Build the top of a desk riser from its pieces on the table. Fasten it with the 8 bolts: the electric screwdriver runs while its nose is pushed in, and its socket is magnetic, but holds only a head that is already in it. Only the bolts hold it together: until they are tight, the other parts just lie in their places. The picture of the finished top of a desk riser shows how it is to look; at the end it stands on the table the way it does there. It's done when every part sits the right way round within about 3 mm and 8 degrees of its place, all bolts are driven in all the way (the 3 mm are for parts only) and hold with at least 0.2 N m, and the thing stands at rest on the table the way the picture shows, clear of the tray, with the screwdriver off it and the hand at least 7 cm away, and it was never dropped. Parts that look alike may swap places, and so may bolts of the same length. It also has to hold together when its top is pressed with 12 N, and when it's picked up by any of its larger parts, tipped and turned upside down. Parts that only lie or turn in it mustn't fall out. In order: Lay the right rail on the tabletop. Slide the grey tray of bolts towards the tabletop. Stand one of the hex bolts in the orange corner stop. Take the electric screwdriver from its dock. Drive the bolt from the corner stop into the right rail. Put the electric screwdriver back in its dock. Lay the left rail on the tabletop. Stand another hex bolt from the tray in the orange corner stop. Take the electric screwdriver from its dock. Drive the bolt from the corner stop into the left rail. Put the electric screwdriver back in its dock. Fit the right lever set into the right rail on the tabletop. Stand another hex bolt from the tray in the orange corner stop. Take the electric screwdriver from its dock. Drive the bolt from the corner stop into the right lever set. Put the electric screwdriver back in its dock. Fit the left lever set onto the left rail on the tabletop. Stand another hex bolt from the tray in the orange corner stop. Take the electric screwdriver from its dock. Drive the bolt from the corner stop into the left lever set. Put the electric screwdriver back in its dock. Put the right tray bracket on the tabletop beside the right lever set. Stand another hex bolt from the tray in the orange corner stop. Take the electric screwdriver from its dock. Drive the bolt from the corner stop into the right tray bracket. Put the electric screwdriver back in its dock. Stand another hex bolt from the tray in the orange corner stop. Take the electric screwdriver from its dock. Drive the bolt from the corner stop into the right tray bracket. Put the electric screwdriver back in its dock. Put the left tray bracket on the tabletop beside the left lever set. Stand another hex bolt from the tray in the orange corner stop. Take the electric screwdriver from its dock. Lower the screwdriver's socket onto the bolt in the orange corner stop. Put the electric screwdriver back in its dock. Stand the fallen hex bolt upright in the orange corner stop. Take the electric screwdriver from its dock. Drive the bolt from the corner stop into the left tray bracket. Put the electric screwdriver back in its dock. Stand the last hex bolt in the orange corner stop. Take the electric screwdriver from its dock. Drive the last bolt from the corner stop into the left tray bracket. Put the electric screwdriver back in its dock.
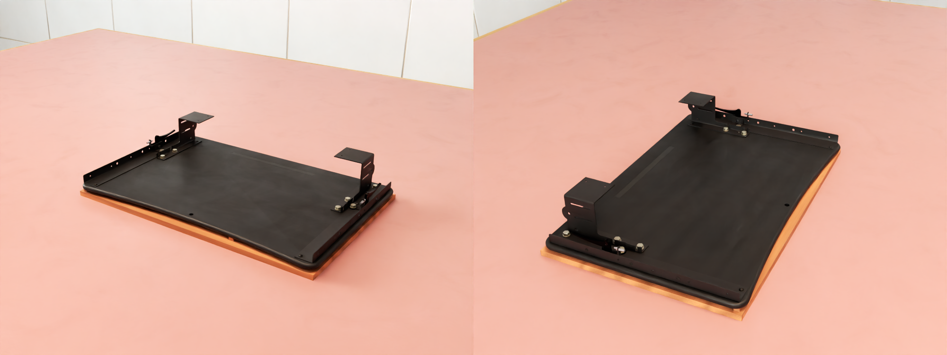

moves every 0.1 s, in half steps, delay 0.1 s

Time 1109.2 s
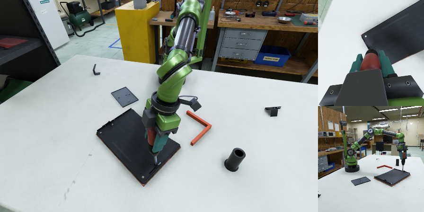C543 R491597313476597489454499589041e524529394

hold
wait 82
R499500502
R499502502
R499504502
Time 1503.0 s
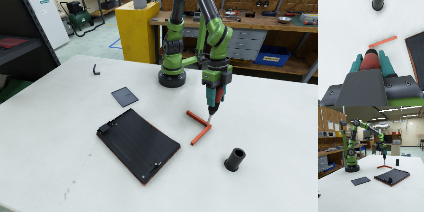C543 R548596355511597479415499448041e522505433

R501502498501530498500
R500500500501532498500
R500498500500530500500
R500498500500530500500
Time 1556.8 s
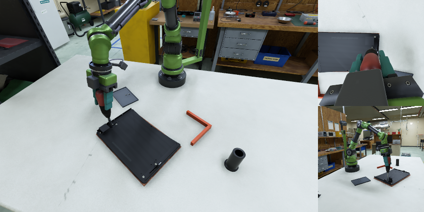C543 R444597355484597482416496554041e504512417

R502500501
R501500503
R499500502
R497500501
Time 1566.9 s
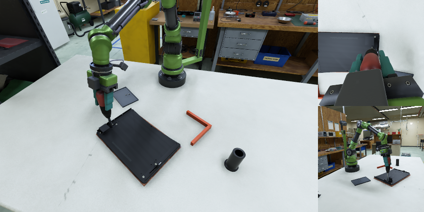C543 R444598355483597482416496554041e504512417

hold
hold
hold
hold
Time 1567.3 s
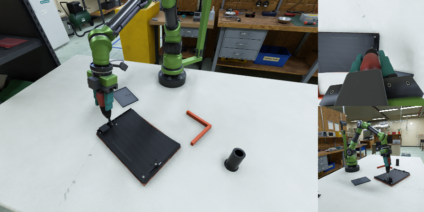C543 R444598355483597482416496554041e504512417

hold
hold
hold
hold
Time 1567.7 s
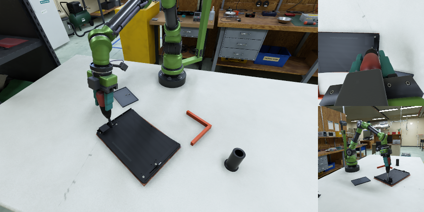C543 R444598355483597482416496554041e504512417

hold
hold
hold
hold
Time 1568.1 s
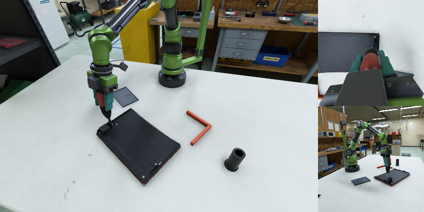C543 R444598355483597482416496554041e504512417

hold
R502508501
hold
R502508501
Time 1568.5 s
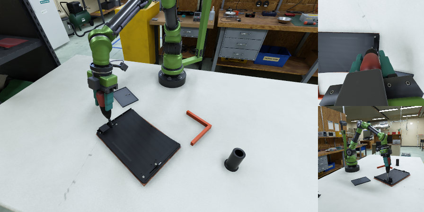C543 R444598355483597482416496554041e504512416

R502508501
R502510501
hold
hold
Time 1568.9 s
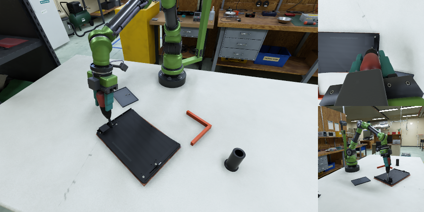C543 R444598355483597482416496554041e504512416

hold
hold
hold
hold
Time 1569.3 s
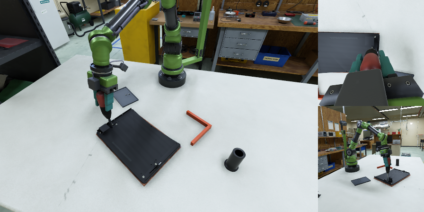C543 R444598355483597482416496554041e504512416

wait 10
Re491500504
hold
R502506501
R502500501
R502498501
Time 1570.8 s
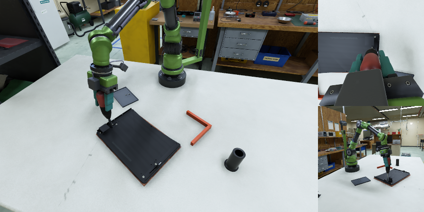C543 R444598355483597481416496554041e503512417

R502500501
hold
R502506501
R502508501
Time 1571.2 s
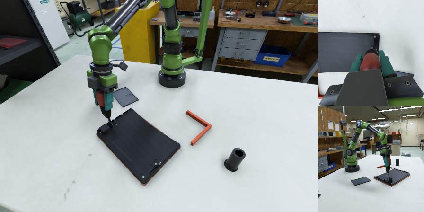C543 R444598355483597481416496554041e503512418

R503510499
R503510499
R502510501
R502508501
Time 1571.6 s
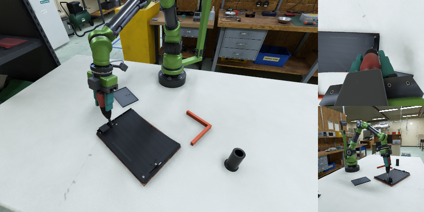C543 R444598355483597481415496553041e503512417

hold
hold
R500504500
R500500500
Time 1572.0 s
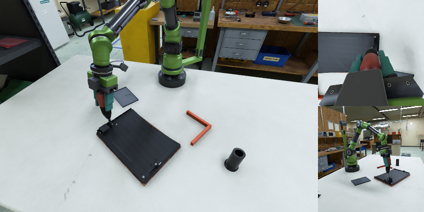C543 R444598355483597481416496554041e503512417

R500498500
R500498500
hold
hold
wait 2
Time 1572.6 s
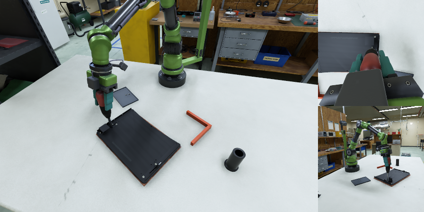C543 R444598355484597482416496554041e503512417

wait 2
R504500498501500503500
R508500498501500505500
R512500496504500509500
R514500497504500512500
R516502496504500512500
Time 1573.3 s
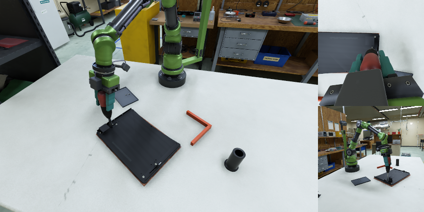C543 R445598355479596483416491554041e506512417

R516502496503500514500
R518504494505500515500
R519504493507500516500
R520504494506500518500
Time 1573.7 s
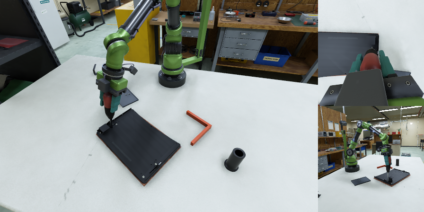C543 R449598353468594486418480553041e511511417

R519506495506500518500
R516506496505500515500
R514504497504500512500
R511504497504500509500
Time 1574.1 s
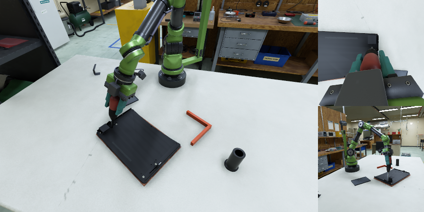C543 R453599352456589490421467552041e517512415

R509504496504500509500
R505502499503500507500
hold
R500498500
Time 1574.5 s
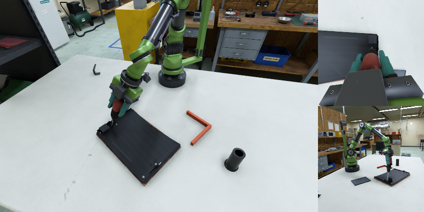C543 R455600351450586492424460551041e521513414

R500496500
R503486499
R505476499
R509472496
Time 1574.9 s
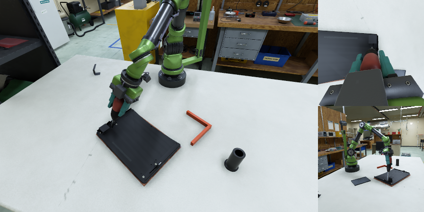C543 R455599352450586492424460551041e520513414

R509472496
R507478497
hold
hold
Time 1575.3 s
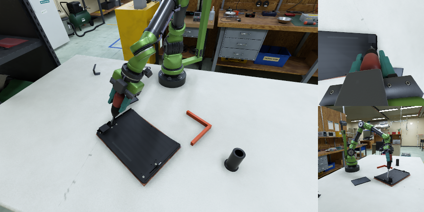C543 R457594351450586492424460551041e521511417

hold
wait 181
R505494499500498500500
R519484493500496500500
R539474486499490497500
